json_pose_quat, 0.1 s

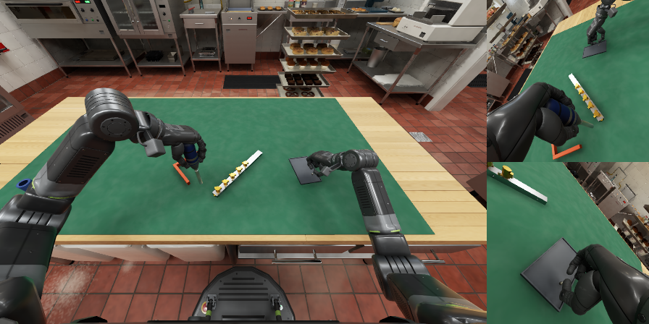R 536 -304 24, 7 -1 -100, 92 40 6, 2, tips 17 35 106, 18 59 108, 6 44 74, -10 40 66, -21 39 59. L 419 147 230, 0 0 -100, -71 71 0, 25, tips 15 -24 124, 24 -64 126, 6 -65 125, -10 -43 56, -22 -42 51. Base. Head 0 46. Camera 105 0 589, 65 0 -76, 0 -100 0
{"right": {"position": [0.536, -0.304, 0.024], "rotation": [0.030, 0.550, 0.835, 0.015], "gripper": 0.002, "thumb": [0.017, 0.035, 0.106], "index": [0.018, 0.059, 0.108], "middle": [0.006, 0.044, 0.074], "ring": [-0.010, 0.040, 0.066], "little": [-0.021, 0.039, 0.059]}, "left": {"position": [0.419, 0.147, 0.230], "rotation": [0.001, 0.382, -0.924, 0.002], "gripper": 0.025, "thumb": [0.015, -0.024, 0.124], "index": [0.024, -0.064, 0.126], "middle": [0.006, -0.065, 0.125], "ring": [-0.010, -0.043, 0.056], "little": [-0.022, -0.042, 0.051]}, "base": [0.000, 0.000, 0.000], "head": [0.000, 0.797]}

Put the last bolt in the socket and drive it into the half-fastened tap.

{"right": {"position": [0.534, -0.305, 0.024], "rotation": [0.035, 0.667, 0.744, 0.012], "thumb": [0.017, 0.034, 0.106]}, "left": {"position": [0.419, 0.147, 0.231], "gripper": 0.010, "thumb": [0.018, -0.055, 0.113], "index": [0.021, -0.047, 0.120], "middle": [0.006, -0.050, 0.119], "ring": [-0.011, -0.042, 0.056], "little": [-0.021, -0.041, 0.051]}}
